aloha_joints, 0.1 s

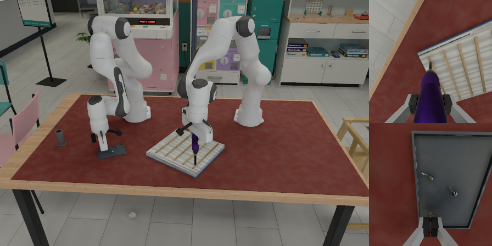R joints -17 18 1 156 -2 6 52, 433 -461 29, 0 0 -100, 91 41 0, 2. L joints 72 23 -41 118 23 45 -37, 558 42 185, 2 -3 -100, -81 -59 1, 35. Camera 1731 66 973, -86 -6 -51, -7 100 0
[1.256, 0.399, -0.717, 2.065, 0.395, 0.779, -0.646, 0.44, -0.299, 0.314, 0.025, 2.724, -0.036, 0.105, 0.909, 0.02]

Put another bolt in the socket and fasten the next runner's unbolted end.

[1.251, 0.408, -0.708, 2.066, 0.406, 0.767, -0.652, 0.32, -0.439, 0.228, 0.182, 2.719, 0.082, 0.248, 0.808, 0.00]
